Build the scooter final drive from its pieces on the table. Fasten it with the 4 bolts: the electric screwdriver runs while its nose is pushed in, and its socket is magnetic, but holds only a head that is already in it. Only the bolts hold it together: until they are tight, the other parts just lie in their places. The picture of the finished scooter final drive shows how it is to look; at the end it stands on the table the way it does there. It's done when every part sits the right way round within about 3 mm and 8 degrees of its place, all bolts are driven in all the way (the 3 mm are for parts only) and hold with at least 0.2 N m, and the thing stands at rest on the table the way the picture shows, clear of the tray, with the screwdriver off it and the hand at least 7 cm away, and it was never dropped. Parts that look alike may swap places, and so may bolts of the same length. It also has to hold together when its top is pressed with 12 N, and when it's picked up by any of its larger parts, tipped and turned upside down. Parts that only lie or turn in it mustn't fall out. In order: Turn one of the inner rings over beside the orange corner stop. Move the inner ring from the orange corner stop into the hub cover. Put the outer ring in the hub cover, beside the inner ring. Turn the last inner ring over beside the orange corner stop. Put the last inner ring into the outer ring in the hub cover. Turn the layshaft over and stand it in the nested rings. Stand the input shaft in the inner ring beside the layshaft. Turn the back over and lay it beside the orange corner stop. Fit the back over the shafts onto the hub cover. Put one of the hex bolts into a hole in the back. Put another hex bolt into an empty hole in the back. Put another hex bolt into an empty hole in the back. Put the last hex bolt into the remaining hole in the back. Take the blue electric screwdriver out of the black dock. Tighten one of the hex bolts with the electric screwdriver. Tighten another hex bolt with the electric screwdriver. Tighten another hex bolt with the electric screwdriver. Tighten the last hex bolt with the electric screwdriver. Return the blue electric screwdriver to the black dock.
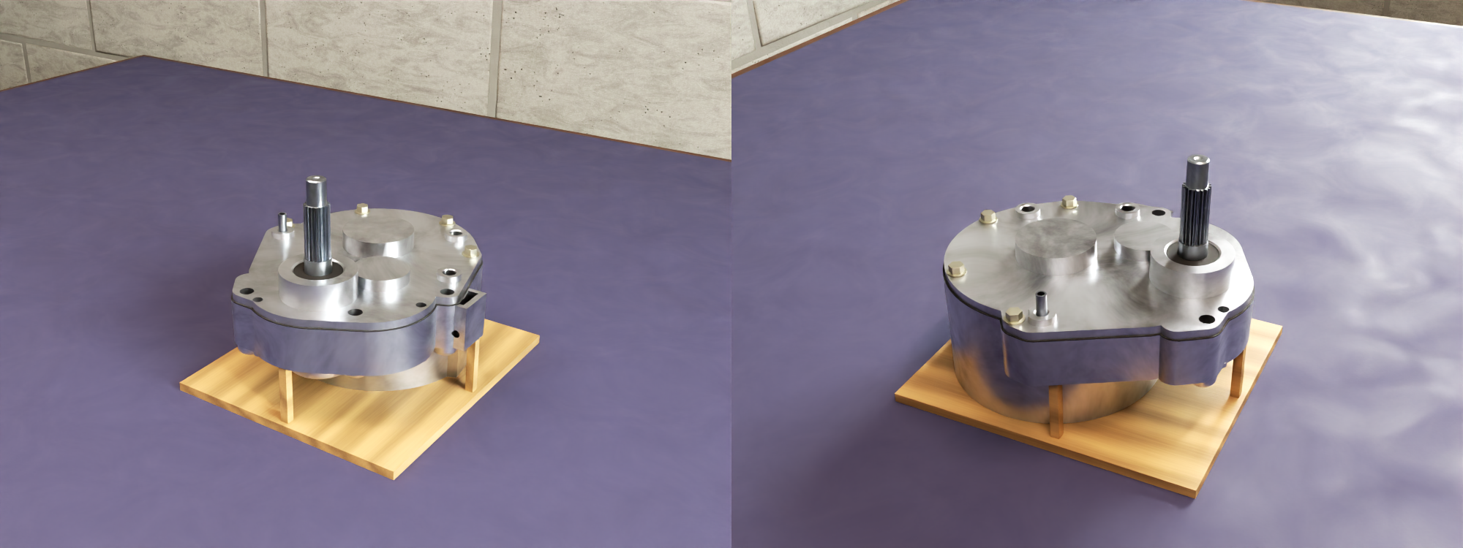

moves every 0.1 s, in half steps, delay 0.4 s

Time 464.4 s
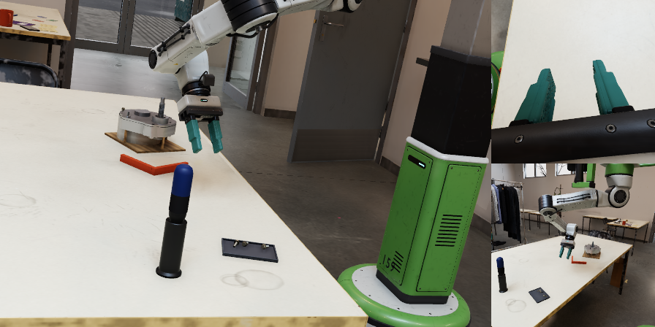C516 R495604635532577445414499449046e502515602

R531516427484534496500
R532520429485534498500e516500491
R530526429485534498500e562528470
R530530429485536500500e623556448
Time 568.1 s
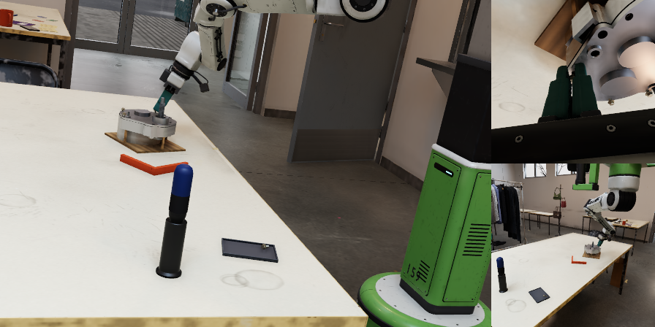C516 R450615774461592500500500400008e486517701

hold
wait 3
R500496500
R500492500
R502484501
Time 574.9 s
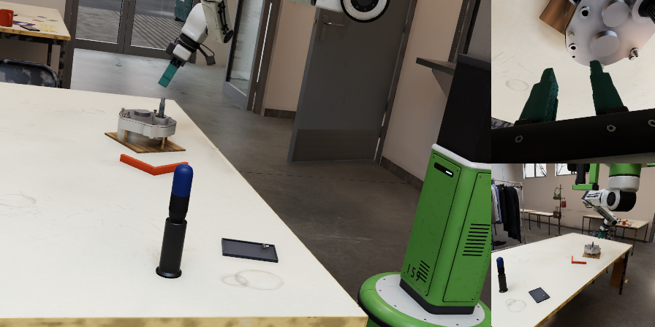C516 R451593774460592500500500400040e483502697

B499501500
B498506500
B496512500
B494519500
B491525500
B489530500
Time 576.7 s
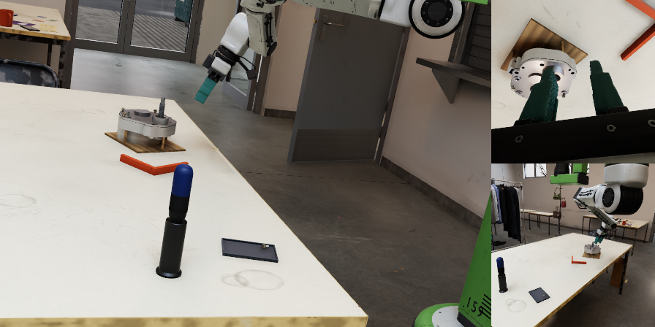C516 R483593729461592500500500400040e514502655

B484548500
B485544500
B486539500
B488533500
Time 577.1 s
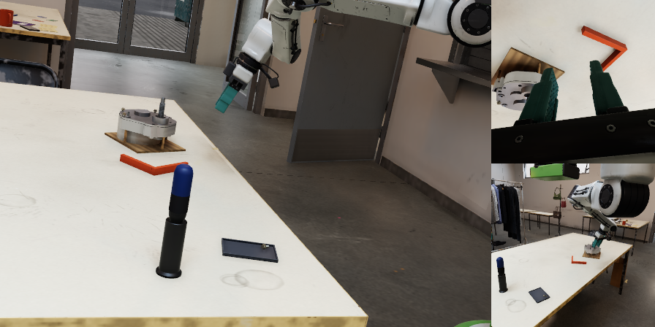C516 R500593707461592500500500400040e532502630

B490528500
B493522500
B495516500
B497509500
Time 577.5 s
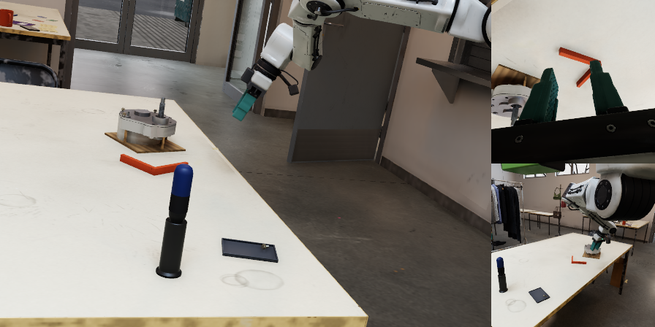C516 R510593694461592500500500400040e541502618

hold
hold
hold
hold
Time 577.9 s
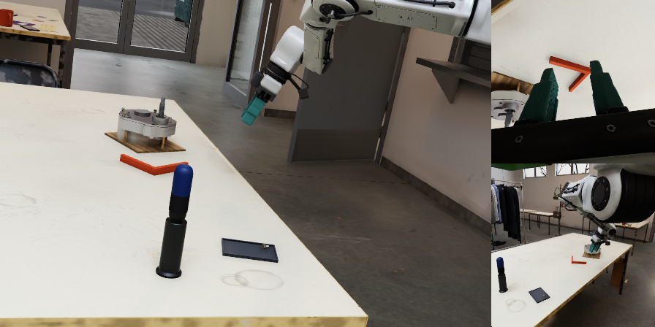C516 R515593686461592500500500400040e547502609

hold
hold
hold
hold
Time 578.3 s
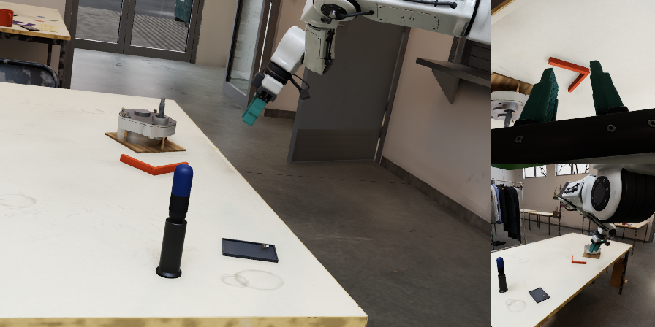C516 R515593686461592500500500400040e547502609

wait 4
R501500496500498500503
R502504487499496498500
R504510470499494496500
R508516448500488494500
R511522428502482493494
R513526415502478491500
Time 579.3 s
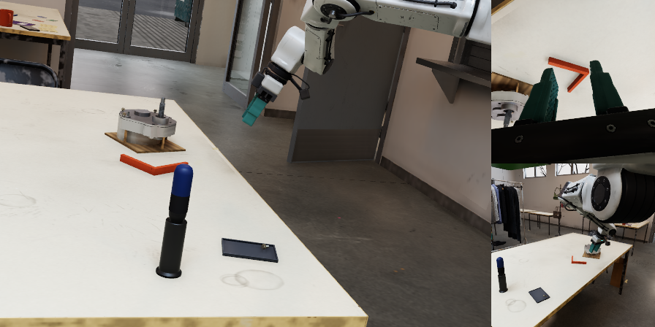C516 R515593685461592499501500400040e547502608

R515530406501476489500
R516530402501476489504
R517532399501474489500
R517532399503474489500
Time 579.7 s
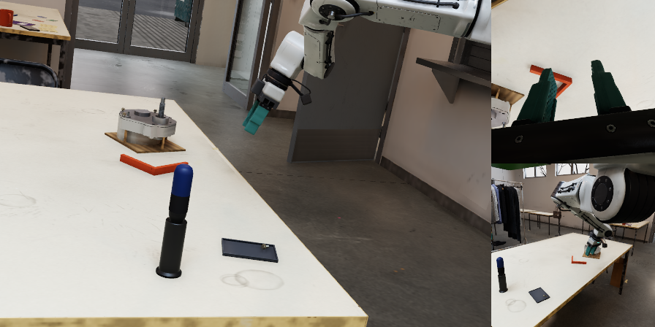C516 R517597674465594497510500401043e545502601

R515530400503474489500
R515530400503474489500
R518532401503474489500
R518534401505476490500
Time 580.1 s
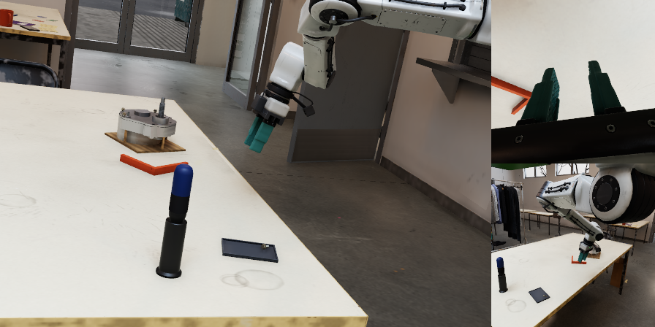C516 R521604651474596492530500405037e542504581

R516532404505476490500
R516532404505474490500
R516530404505474490500
R516530404505474490500
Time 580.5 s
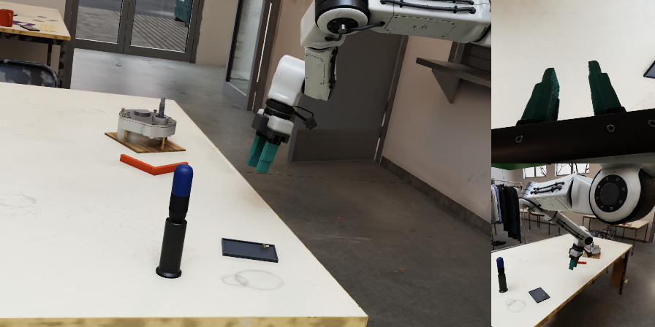C516 R524611630483598491547500412037e543507563

R514530404506474492500
R516534404508476491500e543524411
R515534406508476491500e555540407
R512526418507478494500
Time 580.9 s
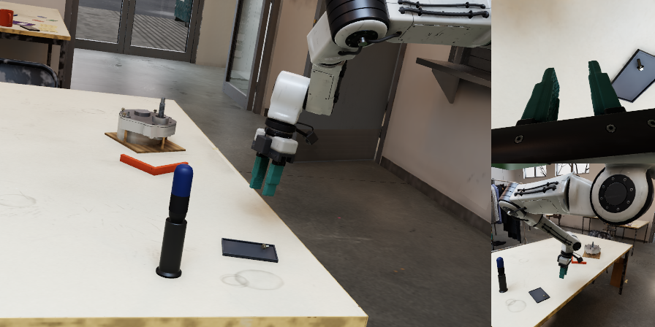C516 R527617612491599493561500421037e547509549

R509516435505484496500
R506514455503490497500
R504508470501492498500
R502504485
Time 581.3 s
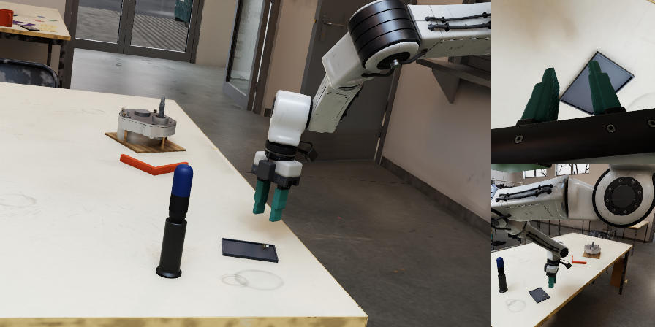C516 R530624591498600498575500434037e559516527

R501500496
hold
hold
hold
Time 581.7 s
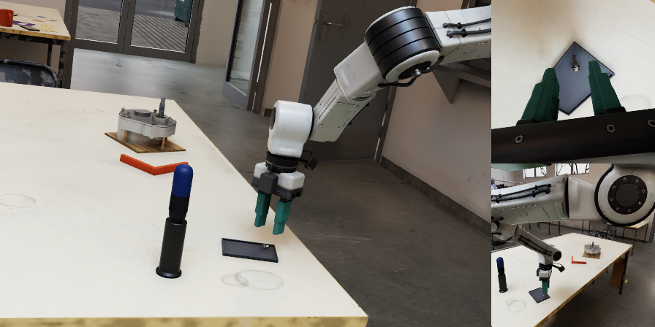C516 R531626584500600499579500439037e562517522

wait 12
R500502500500500500497
R499508498500500500496
R499516496500500500509e506518498
R497522497e511530495
R497526497500498500497e515540494
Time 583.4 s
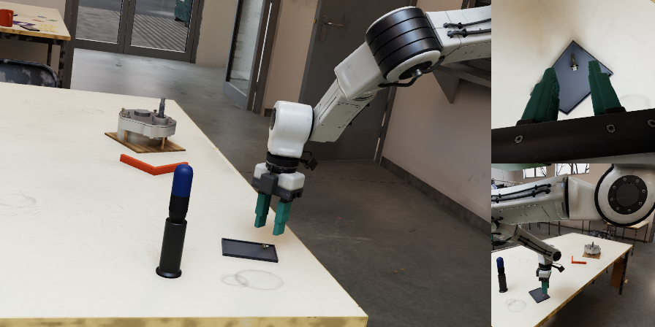C516 R531626584500600499579500439037e562517522

R496530495e515542496
R499526496500500500497
R499520496500500500500
R499514498500500500497
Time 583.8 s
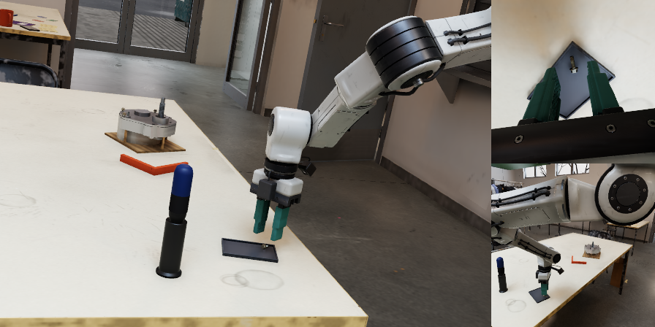C516 R531630583500600499579500439036e564522521

R500508500
R500504500501500502497
hold
hold
